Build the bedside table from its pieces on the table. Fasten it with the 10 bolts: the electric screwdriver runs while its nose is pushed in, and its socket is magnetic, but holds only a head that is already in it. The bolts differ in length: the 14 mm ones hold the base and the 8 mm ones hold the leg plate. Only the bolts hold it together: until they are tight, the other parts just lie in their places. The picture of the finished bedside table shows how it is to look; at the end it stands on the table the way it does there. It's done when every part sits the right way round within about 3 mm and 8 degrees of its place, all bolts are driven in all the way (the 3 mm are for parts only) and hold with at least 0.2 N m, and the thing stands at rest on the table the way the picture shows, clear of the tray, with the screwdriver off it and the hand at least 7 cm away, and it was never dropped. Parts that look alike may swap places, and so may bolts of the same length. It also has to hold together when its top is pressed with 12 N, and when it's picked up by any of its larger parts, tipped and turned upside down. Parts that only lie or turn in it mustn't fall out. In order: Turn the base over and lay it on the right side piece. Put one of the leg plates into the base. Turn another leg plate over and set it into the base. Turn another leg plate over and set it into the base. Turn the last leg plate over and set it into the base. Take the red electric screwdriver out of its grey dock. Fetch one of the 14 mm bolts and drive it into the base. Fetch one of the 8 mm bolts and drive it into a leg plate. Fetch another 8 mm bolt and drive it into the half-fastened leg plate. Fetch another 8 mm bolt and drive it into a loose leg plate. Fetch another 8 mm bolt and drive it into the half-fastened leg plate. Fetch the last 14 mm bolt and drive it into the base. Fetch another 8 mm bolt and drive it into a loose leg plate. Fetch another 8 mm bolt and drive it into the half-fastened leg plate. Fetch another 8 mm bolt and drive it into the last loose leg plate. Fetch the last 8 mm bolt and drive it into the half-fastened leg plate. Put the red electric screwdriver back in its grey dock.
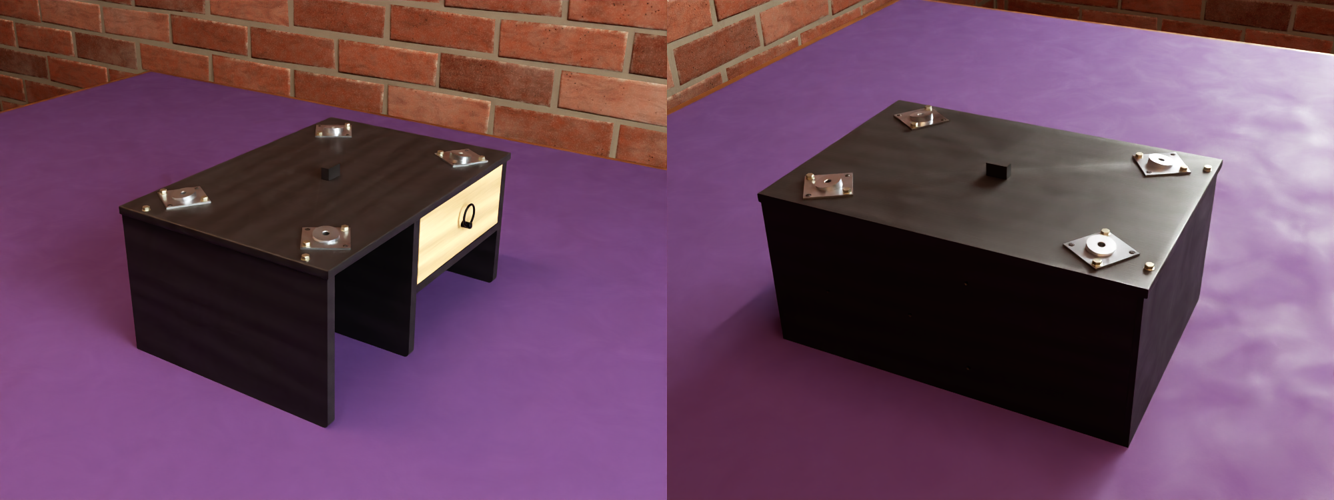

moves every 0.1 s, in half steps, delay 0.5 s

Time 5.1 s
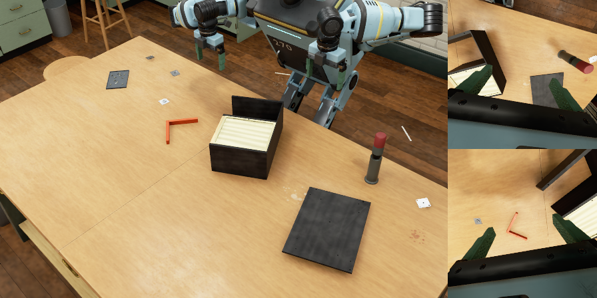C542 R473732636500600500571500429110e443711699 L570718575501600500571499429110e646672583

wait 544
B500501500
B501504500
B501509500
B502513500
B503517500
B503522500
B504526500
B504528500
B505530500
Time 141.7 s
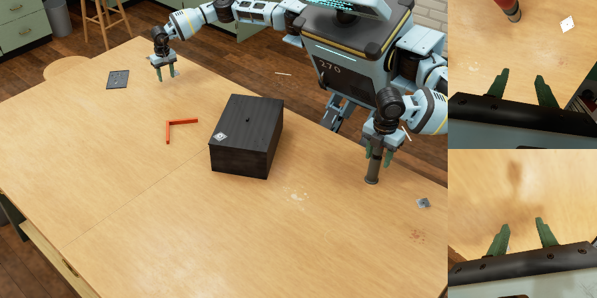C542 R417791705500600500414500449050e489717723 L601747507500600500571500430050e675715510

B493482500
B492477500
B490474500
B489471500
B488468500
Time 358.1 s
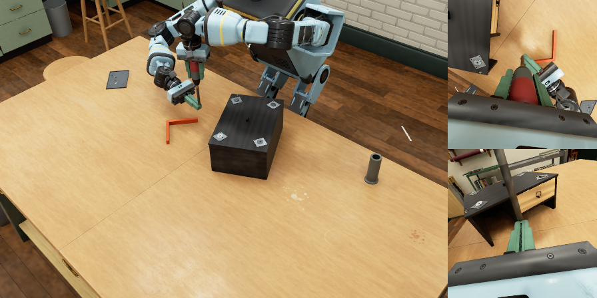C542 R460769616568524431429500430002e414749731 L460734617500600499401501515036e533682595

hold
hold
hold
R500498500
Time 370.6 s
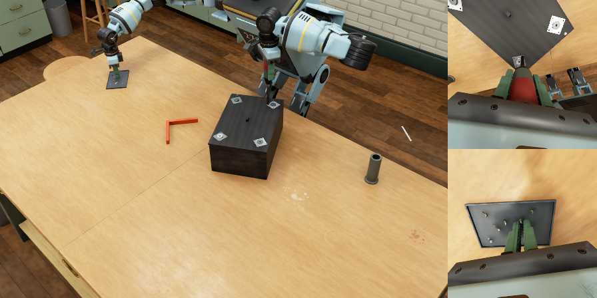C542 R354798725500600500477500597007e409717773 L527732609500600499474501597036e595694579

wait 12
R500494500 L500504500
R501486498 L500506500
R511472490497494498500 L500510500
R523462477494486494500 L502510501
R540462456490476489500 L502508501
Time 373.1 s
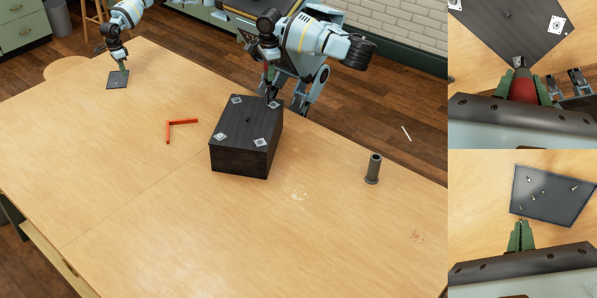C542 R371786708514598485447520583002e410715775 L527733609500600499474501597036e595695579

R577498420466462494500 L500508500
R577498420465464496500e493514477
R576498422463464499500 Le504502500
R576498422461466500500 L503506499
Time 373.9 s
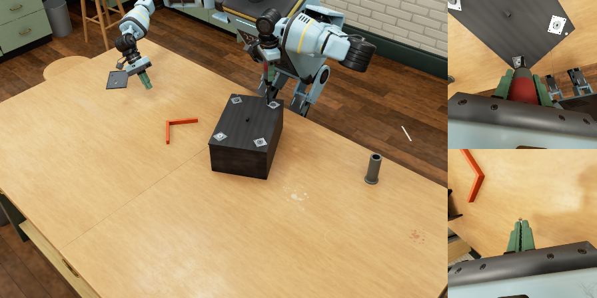C542 R406784672541581458417552520002e407719766 L527733609500600499474501597036e595695579

R574496423456474504500
R573492424455476506500
R573488424454478507500
R574484423454478507500
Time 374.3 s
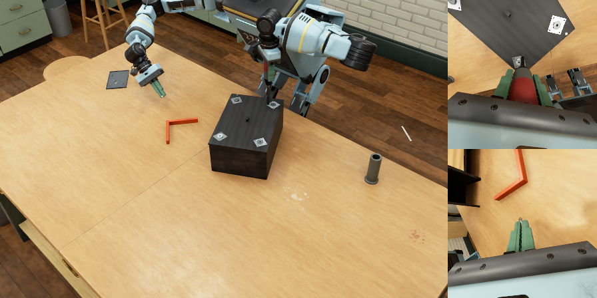C542 R423783655552567447416552483002e407726757 L527733609500600499474501597036e595695579

R572480422454480507500
R568472424455484508500e521546445
R563466433455486508500
R552462447463490508500 L502504501
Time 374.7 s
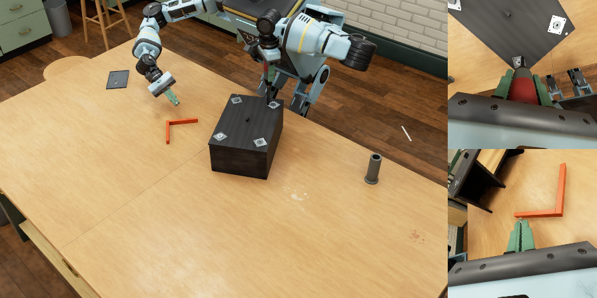C542 R439781638560550438420536452002e408737747 L527733609500600499474501597036e595695579

R537462461474494505500 L500500500
R521470480485496502500 L500498500
R509482493 L500498500
hold
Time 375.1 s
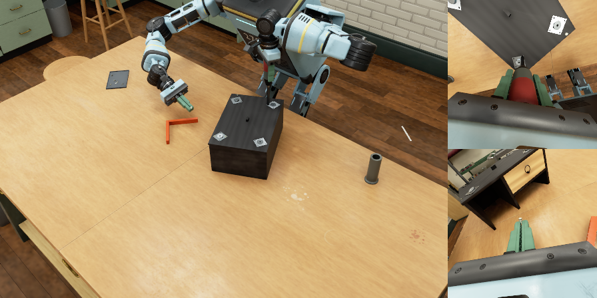C542 R454775621567531433427511433002e413748735 L527733609500600499473501596036e595695579

hold
R499500502500500500500
hold
R500500500
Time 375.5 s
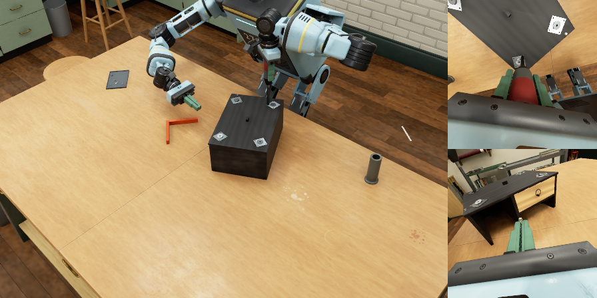C542 R460769616568524431429500430002e415751731 L527732609500600499474501597036e595695579

hold
hold
L500498500
L500494500
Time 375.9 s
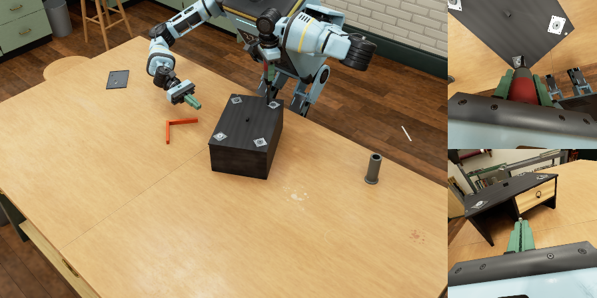C542 R460768616568524431429500430002e415750731 L527732609500600499474501597036e595695579

L500484500
L499468502
L493460503500502500500
L479464504500506500500
L459470503500510500500
L431480506500516500500e433474500
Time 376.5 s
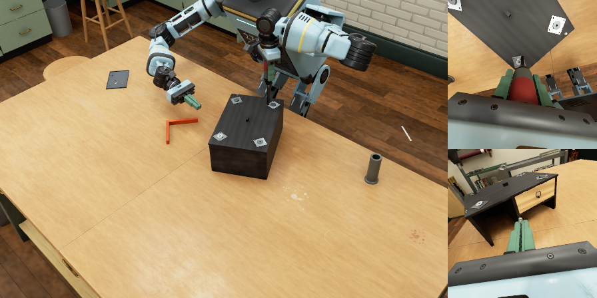C542 R460768616568524431429500430002e415750731 L527731609500600500474500597036e595694579

L412490511500522500500
L404498513499526502500
L402502512499526502500
L401500511499526502500
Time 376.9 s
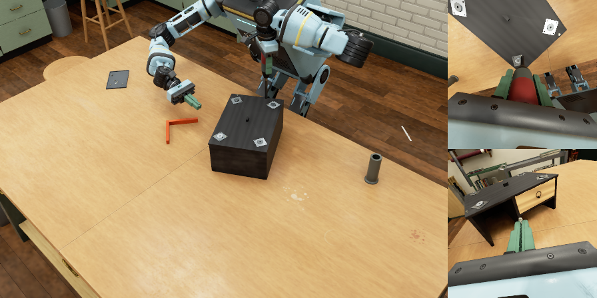C542 R460768616568524431429500430002e415750731 L522724609500600500478500598036e589690579

L399498510499528502500e408490522
L399496510500528500500
L401496511500526500500
L401498511499526502500
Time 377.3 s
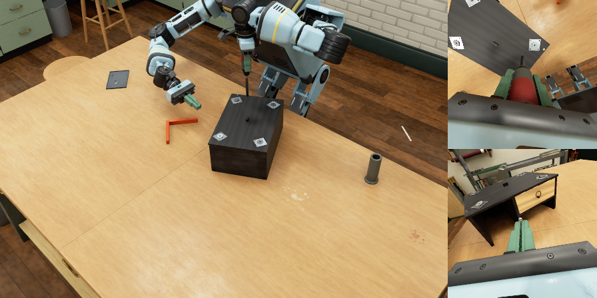C542 R460768616568524431429500430002e415750731 L502723612500600500496500600036e569687580

L406500509499524502500
L420504509501520503500
L440508506501516503500
L467512501499510502500
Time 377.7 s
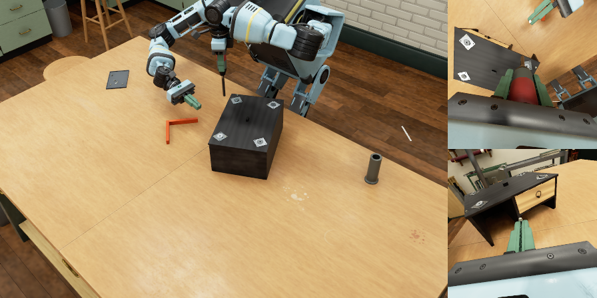C542 R460768616568524431429500430002e414751731 L480723614501600500517500599036e548686586

L487512499
L497508501500502500500
hold
hold
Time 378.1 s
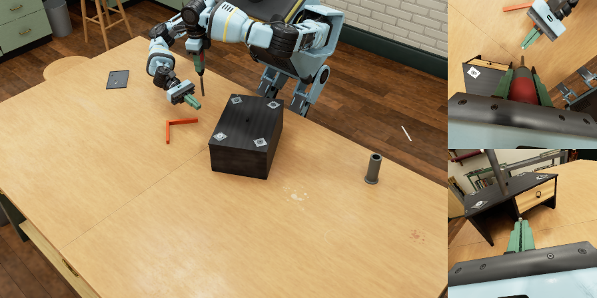C542 R460768616568524431429500430002e414751731 L462724616500600500532500595036e533687593

L500498500
hold
hold
hold
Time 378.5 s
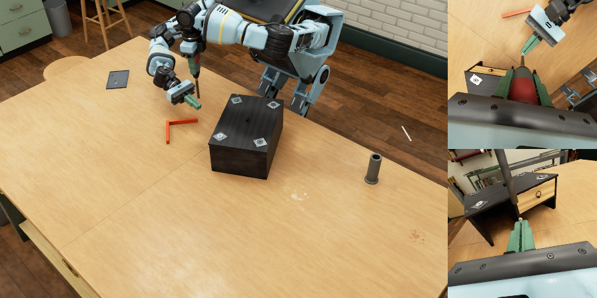C542 R460768616568524431429500430002e414751731 L460726616500600500534500594036e532688594

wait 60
L500504500
L499512502
L499520502
L499526502
L499524502
L499516502
L501510503
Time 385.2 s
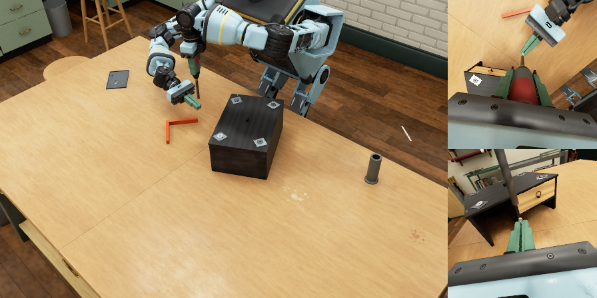C542 R460768616568524431429500430002e414751731 L460727616500600500534500594036e531689593

L502506501500498500500
L500502500500486500500
L500500500500468500500e503490502
L500500500500450500500
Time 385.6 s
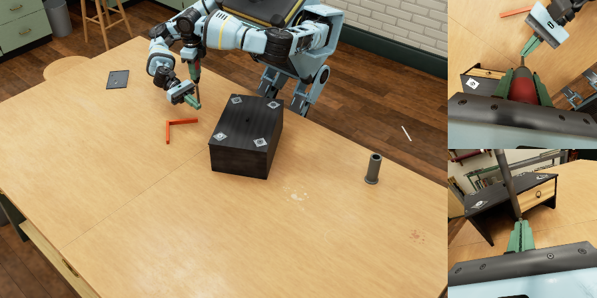C542 R460768616568524431429500430002e414751731 L460733616500600500534500594036e531691592

L500498500500436500500
L500498500500432500500
L501500503498432499500
L501500503498432499500
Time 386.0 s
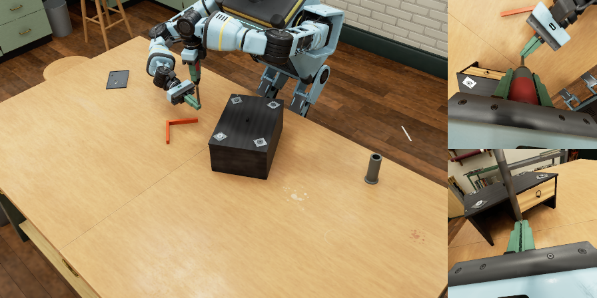C542 R460769616568524431429500430002e414751731 L460733616500600500523500597036e532691592

L499500502500430500500
L500500500500430500500
L502500501500432500500
L501498503500432500500e504482505
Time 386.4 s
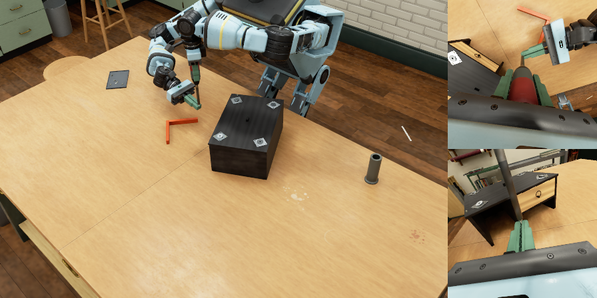C542 R460769616568524431429500429002e414751731 L460733617500600500473500596036e532689593

L499498502500432500500
L499500502500430500500
L500502500500430500500
L500498500500434500500
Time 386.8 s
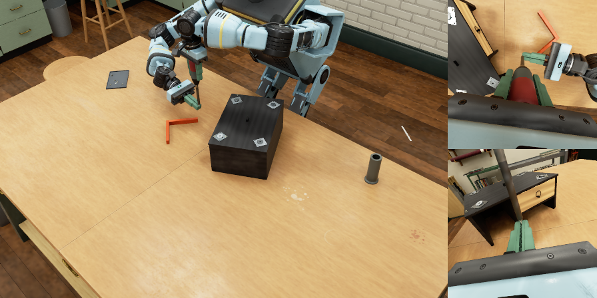C542 R460769616568524431429500429002e414751731 L460734617500600500428500569036e532687593

L499500502500438500500
L499500502501450498500
L499500502501466498500
L500500500500482500500
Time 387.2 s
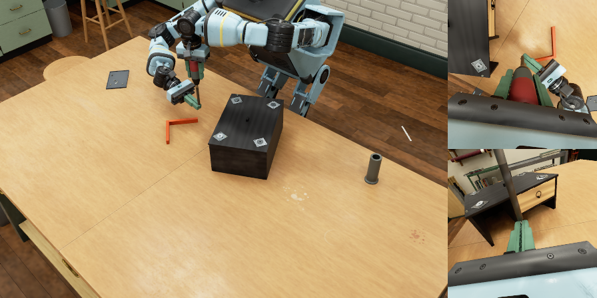C542 R460768616568524431429500429002e415750731 L460734617500600499403500523036e533684594

hold
L500498500500498500500
hold
hold
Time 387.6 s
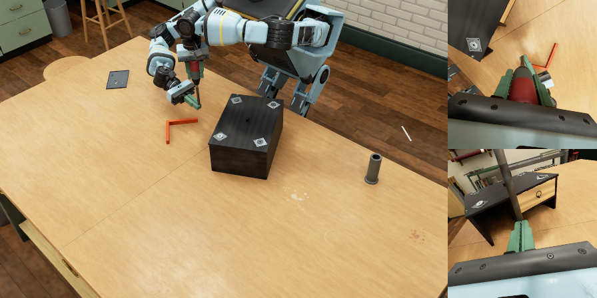C542 R460768616569524431429500429001e415750731 L459734617501600499401500486036e533683595

L502500501
hold
hold
hold
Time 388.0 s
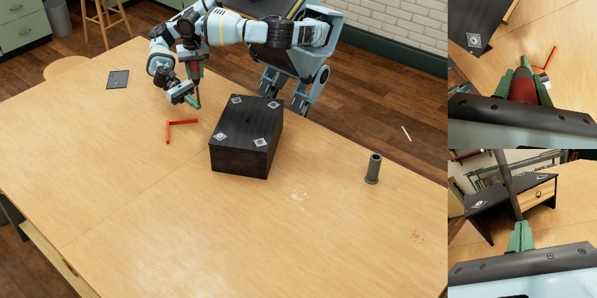C542 R460768616568524431429500430001e415750731 L459734617500600499402500482036e533682596

L500498500
hold
hold
hold
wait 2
